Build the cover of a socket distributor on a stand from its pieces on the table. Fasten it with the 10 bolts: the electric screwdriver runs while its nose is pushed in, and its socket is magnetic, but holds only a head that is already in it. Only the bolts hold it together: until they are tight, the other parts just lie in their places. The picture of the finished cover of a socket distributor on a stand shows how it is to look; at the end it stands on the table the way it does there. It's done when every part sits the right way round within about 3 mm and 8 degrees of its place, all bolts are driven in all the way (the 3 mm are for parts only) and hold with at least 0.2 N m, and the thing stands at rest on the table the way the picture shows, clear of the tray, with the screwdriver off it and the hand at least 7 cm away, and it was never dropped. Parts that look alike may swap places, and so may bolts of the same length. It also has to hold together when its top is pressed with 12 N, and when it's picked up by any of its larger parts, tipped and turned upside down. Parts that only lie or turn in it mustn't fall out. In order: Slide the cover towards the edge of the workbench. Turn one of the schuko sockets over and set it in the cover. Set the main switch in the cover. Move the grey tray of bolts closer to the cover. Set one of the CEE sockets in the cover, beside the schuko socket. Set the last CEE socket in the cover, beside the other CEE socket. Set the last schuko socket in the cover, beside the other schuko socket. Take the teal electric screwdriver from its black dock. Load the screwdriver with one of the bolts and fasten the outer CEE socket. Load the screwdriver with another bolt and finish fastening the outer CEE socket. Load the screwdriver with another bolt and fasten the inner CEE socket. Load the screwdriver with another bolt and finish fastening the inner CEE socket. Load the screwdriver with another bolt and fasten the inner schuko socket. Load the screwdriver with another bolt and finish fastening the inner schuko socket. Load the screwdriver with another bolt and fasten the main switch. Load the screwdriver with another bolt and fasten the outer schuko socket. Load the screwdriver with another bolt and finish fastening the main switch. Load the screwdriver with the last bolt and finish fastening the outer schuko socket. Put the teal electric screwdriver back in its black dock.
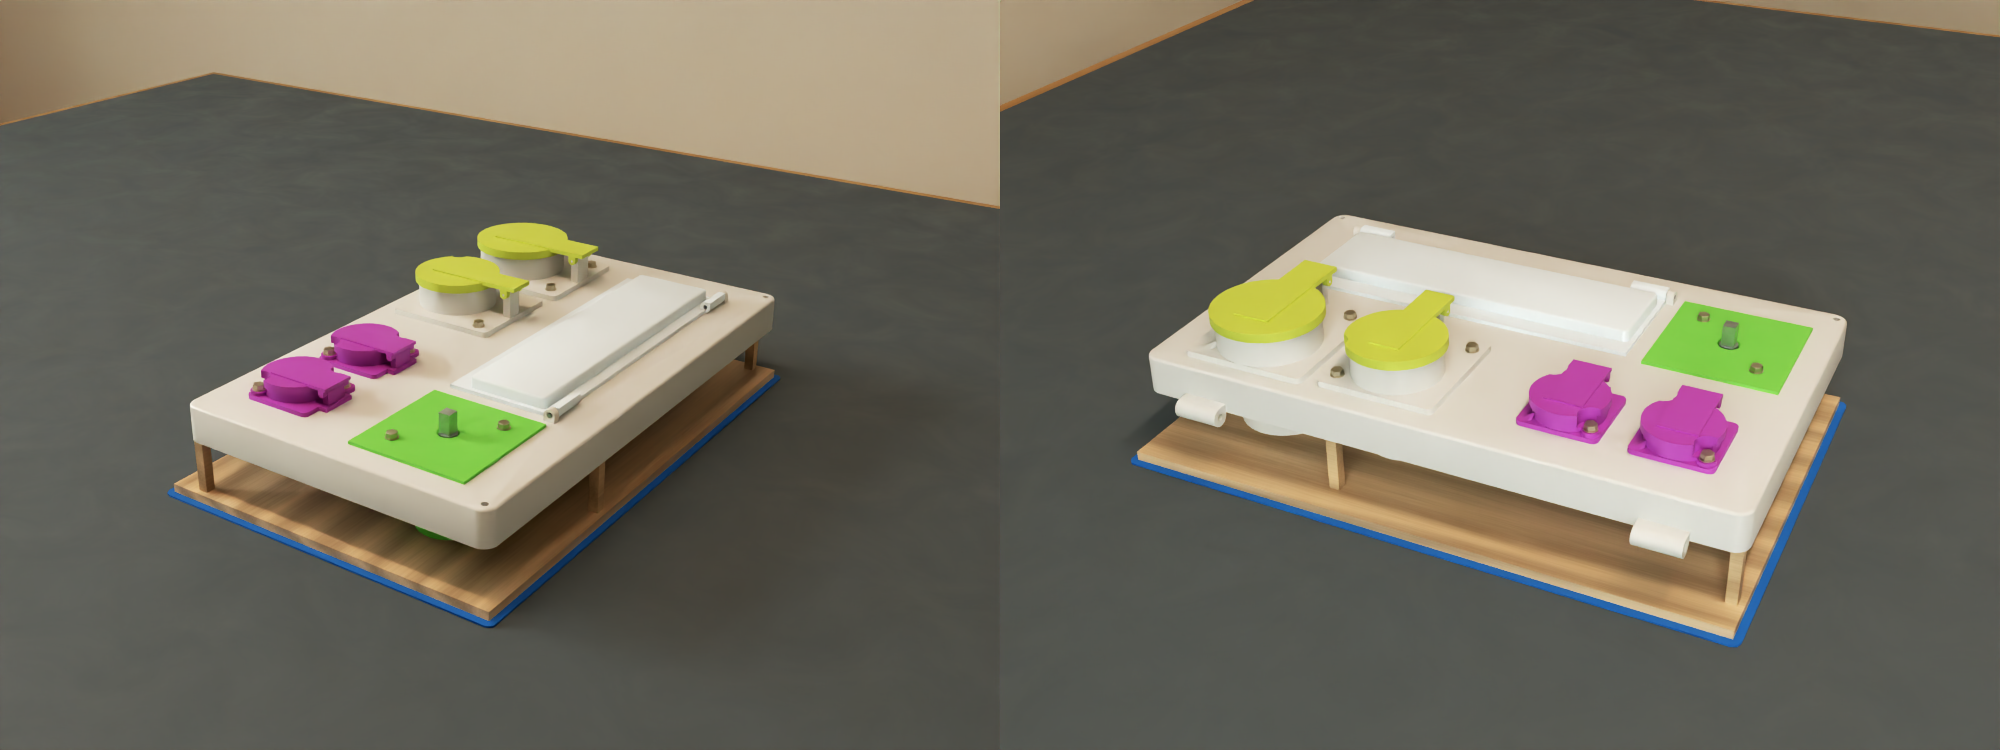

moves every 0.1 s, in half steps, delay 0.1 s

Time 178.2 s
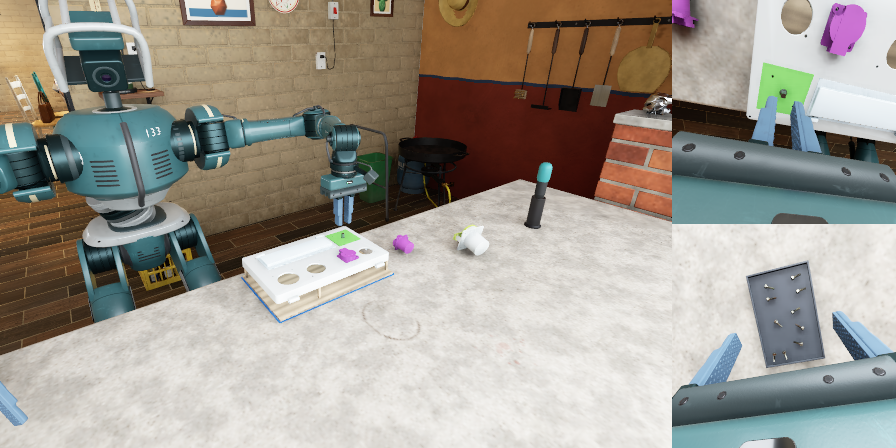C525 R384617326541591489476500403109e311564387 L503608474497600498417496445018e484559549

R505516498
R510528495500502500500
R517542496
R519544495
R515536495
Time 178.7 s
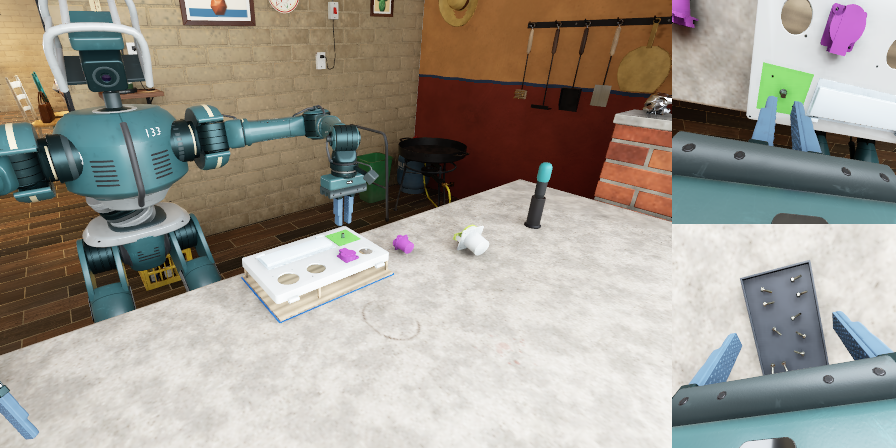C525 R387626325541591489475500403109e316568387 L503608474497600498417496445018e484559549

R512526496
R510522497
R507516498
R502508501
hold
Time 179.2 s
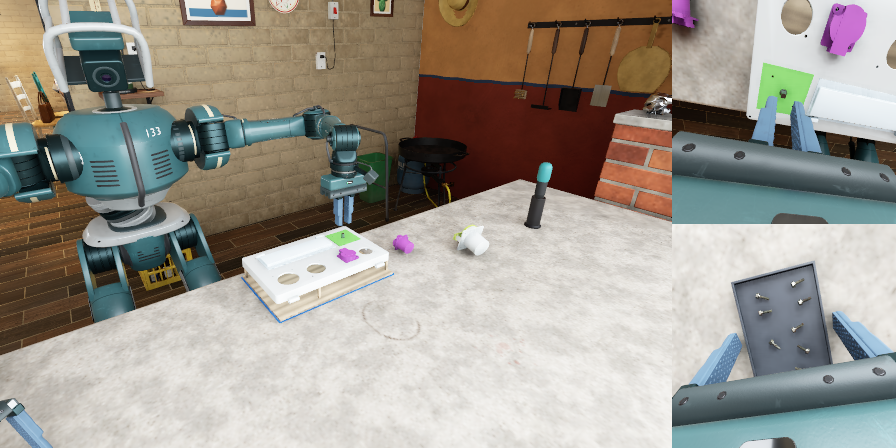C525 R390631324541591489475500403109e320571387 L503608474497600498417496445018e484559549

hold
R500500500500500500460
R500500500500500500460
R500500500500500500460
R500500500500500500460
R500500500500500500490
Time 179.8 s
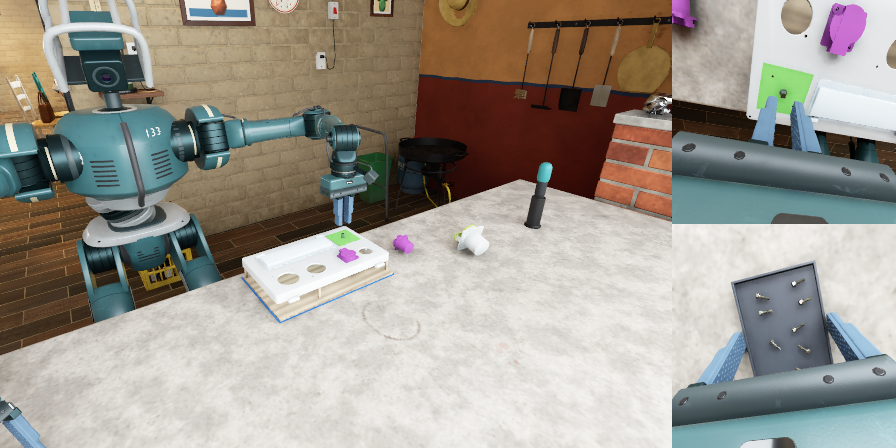C525 R390631324541591489475499403096e320571387 L503608474497600498417496445018e484559549

R500500500500500500490
R500500500500500500490
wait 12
R500490500
R501480503
R508470518
R516468536500500500500
R521474557
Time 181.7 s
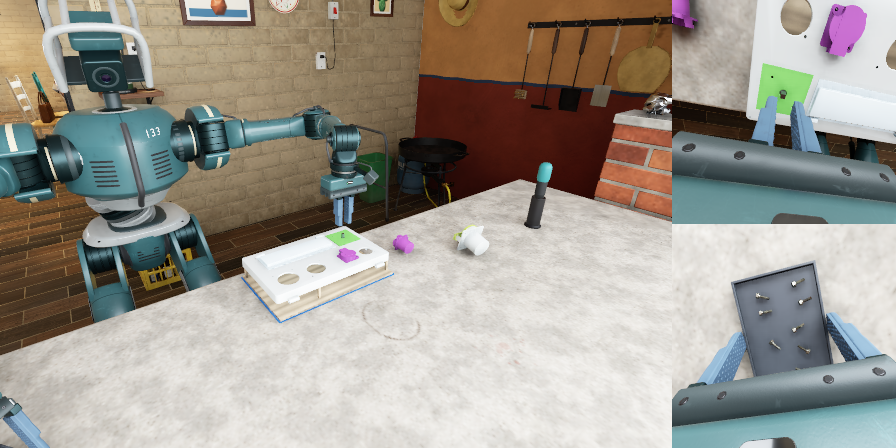C525 R391628327540591489475500403096e317569387 L503608474497600498417496445018e484559549

R524484571
R526490577
R525492578
R525492578
R526492581501498498500
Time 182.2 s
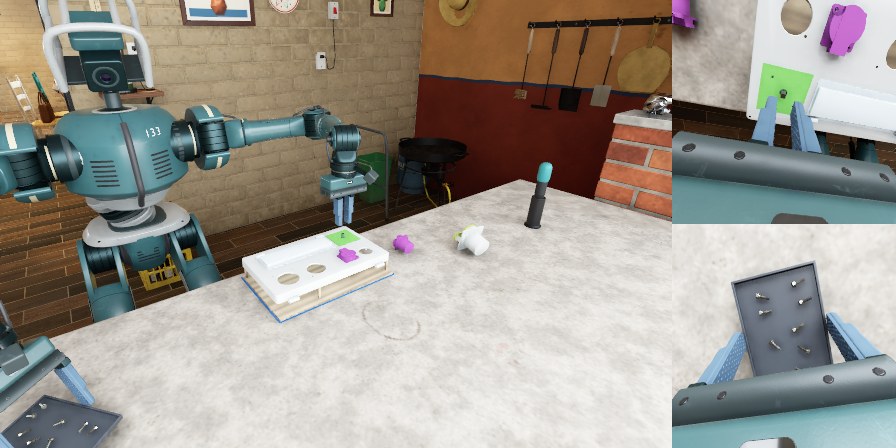C525 R398626347540591489475499403096e309566387 L503608474497600498417496445018e484559549

R528494582
R527494579e506486500
R527494579 Le500500500
R525496580e513490499
R524498582
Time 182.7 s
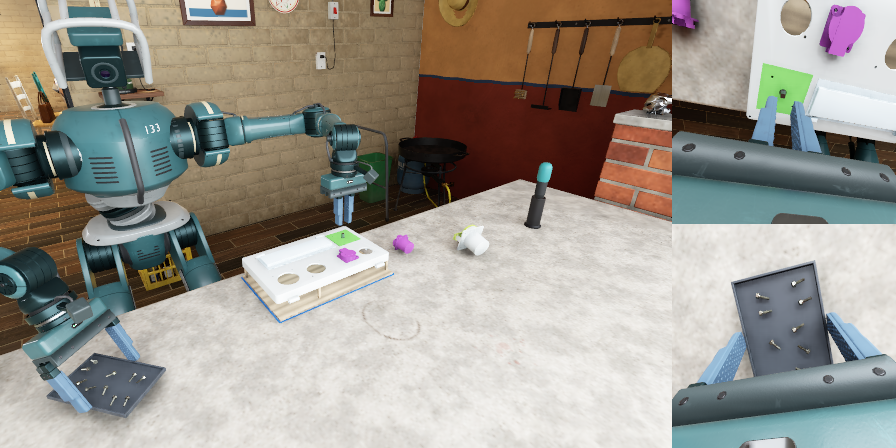C525 R406627369541591489475500403096e311564387 L503608474497600498417496445018e484558549

R528490582
R524498582
R523496580
R523494578e536492501
R524494576 Le500506500
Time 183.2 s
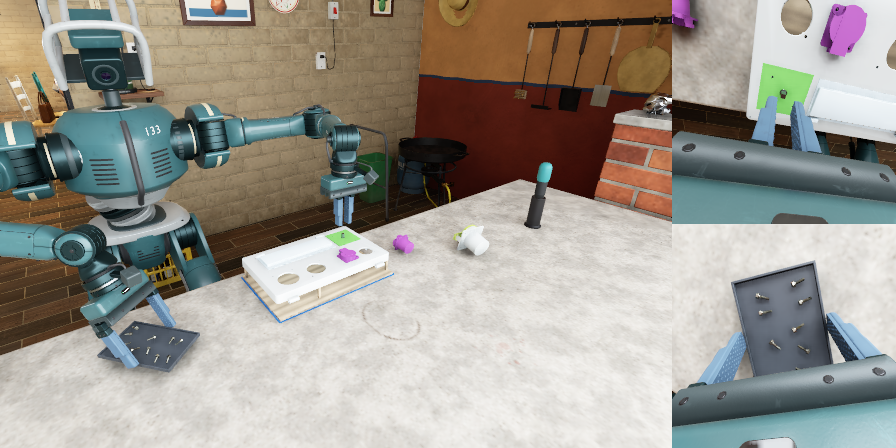C525 R413627392541591490475500403096e319562387 L503608474497600498417496445018e484558549

R520500564e535498503
R513508548
R509512527
R502516511
R499510502
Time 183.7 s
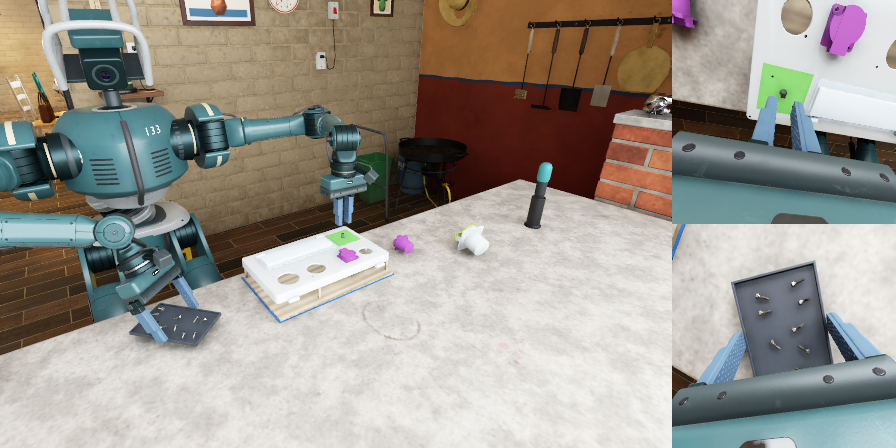C525 R418630405541591490475500403096e326564387 L503608474497600498417496445018e484558549

R498506499
R498502499
hold
hold
hold
hold
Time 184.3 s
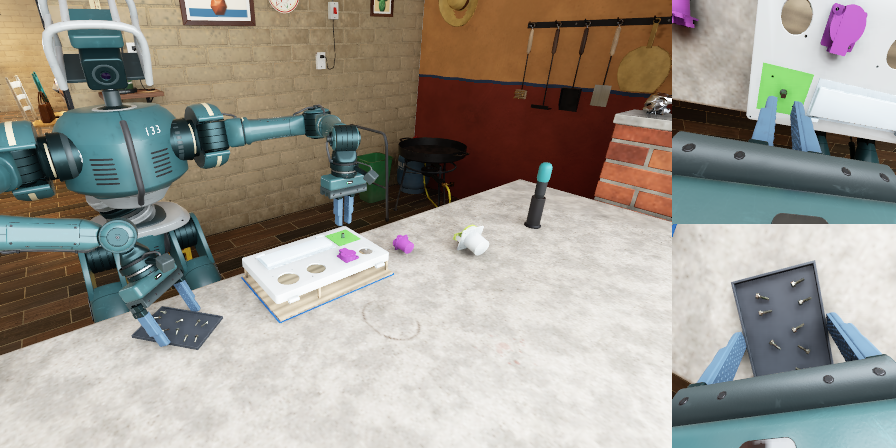C525 R418631405541590489476500403096e326564387 L503608474497600498417496445018e484558549

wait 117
R498506499500500500514
hold
hold
hold
hold
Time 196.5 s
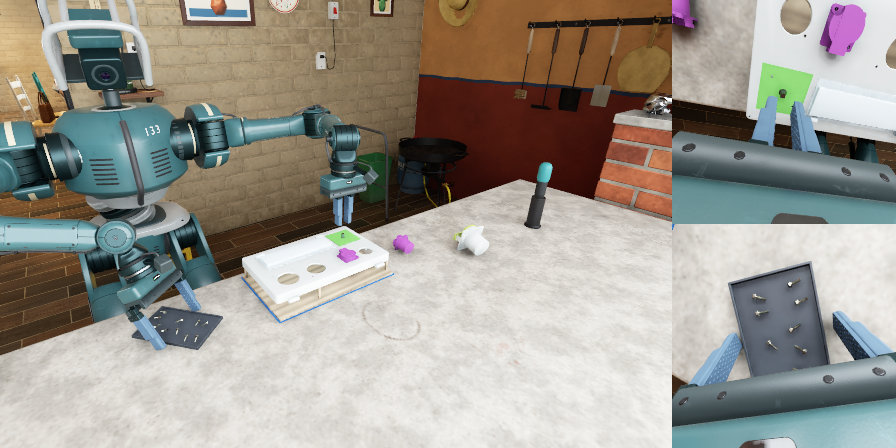C525 R417631404541590489475500403109e325564387 L503608474497600498417496445018e484558549

R496496505
R489482506
R478460502500498500500
R464446499499494502491
R445454481497482507500
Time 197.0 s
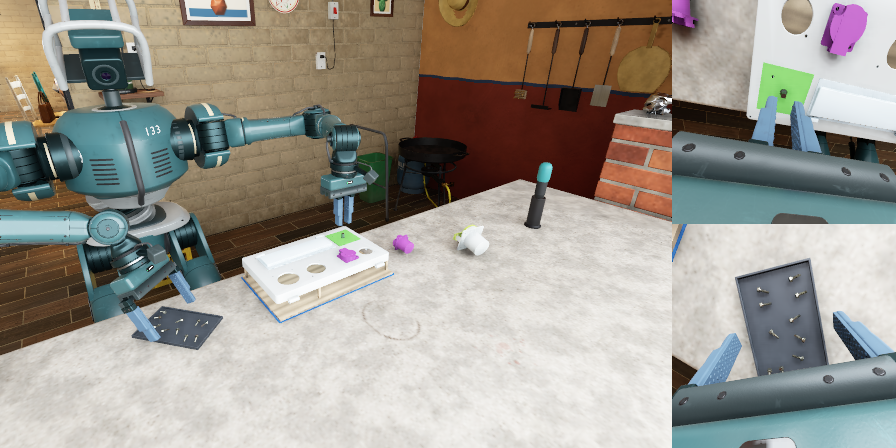C525 R412623405541591490478499403105e320560387 L503608474497600498417496445018e484558549

R430470460497468514487
R420480447496460516500
R418482445496458516492
R419482443495458518500e436484510
R420480441493458517491
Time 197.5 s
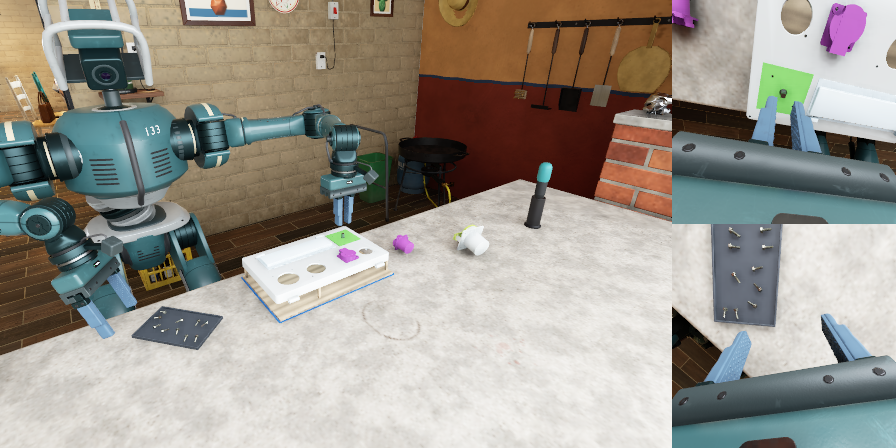C525 R391617391530595499514495401084e300556388 L503608474497600498417496445018e484558549

R417482442493458517500
R415484441495458518493
R416486440495458518500
R418486440494458515497
R417486442494458515500
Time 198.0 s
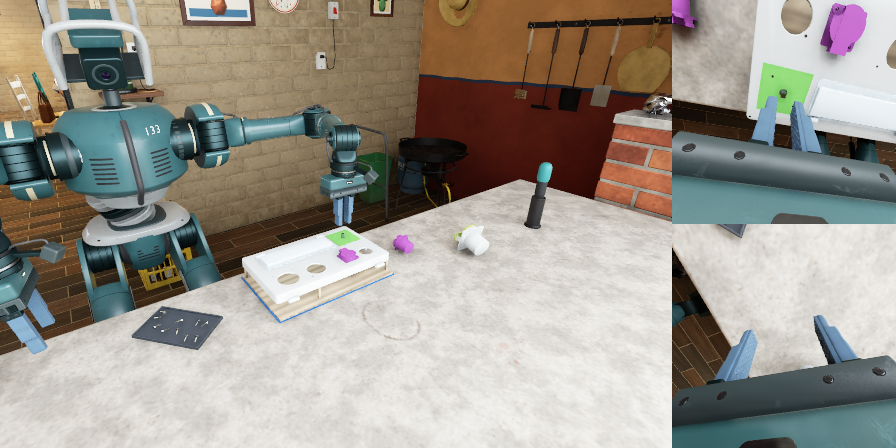C525 R367612375515599503552495415065e287555392 L503608474497600498417496445018e484558549

R417486442493458517500e473490513
R426486448494464515500
R438486455497468514500
R454488465498476512500
R467494474497484507500
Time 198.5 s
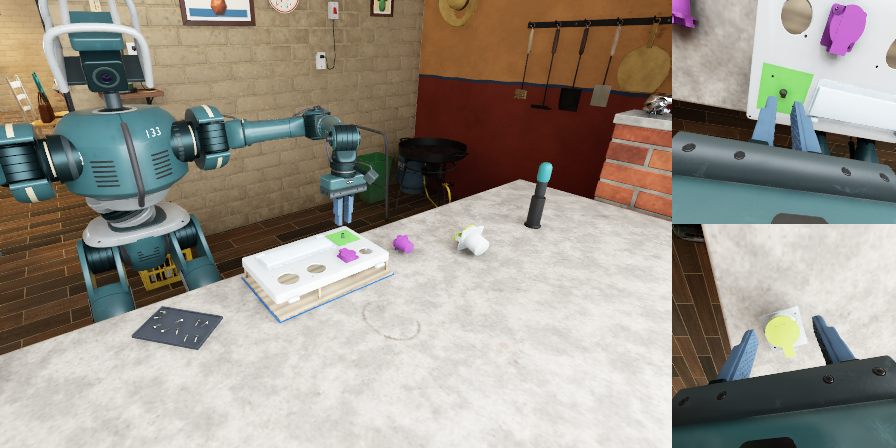C525 R349608362501600502577501436065e281554395 L503608474497600498417496445018e484559549

R482496485497490503500
hold
R500500500
hold
hold
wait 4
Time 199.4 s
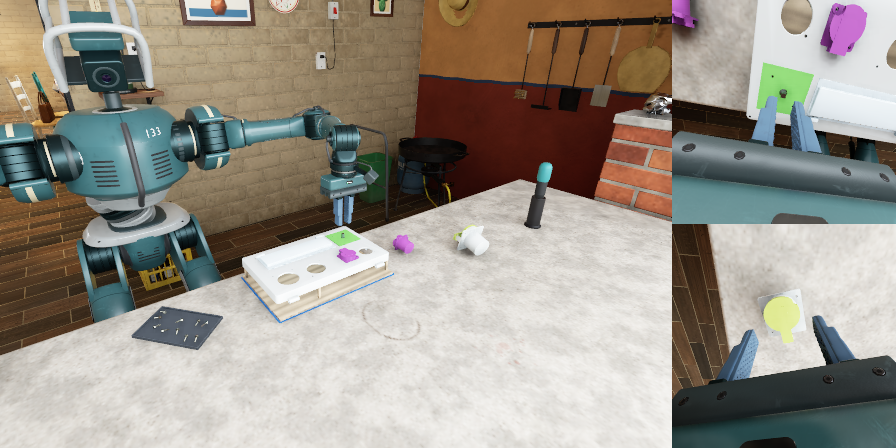C525 R346608360499600500580501440065e280554395 L503608474497600498417496445018e484559549

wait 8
R500502500
R501512503
R500522504500502500500
R500532504
R501538503
R499534502
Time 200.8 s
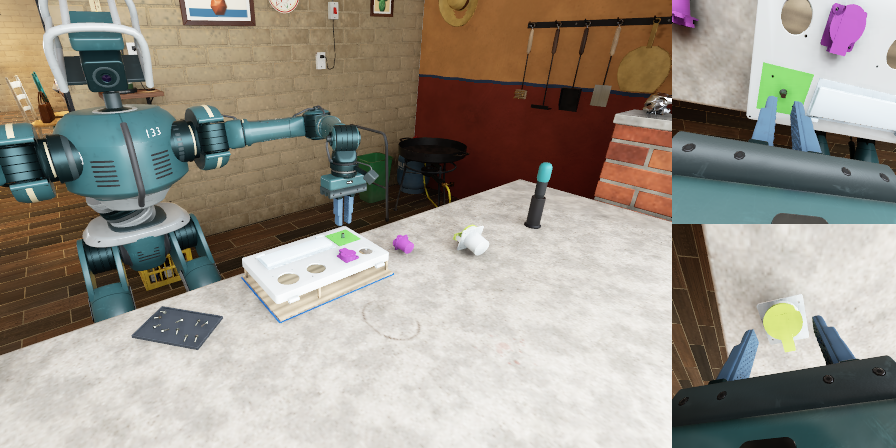C525 R347615361499600500579501439065e280556395 L503608474497600498417496445018e484559549

R501526503
R501520503
R504516501
R502510501
hold
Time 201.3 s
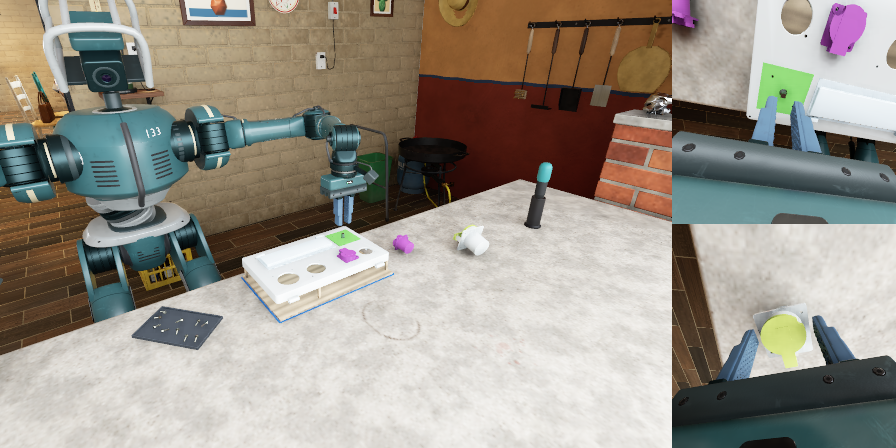C525 R347620361499600500579501439065e281558395 L503608474497600498417496445018e484559549

hold
R500498500498500499460
R500498500498500499460
R500500500501500498460
R500500500501500498460
R501500498500500500490
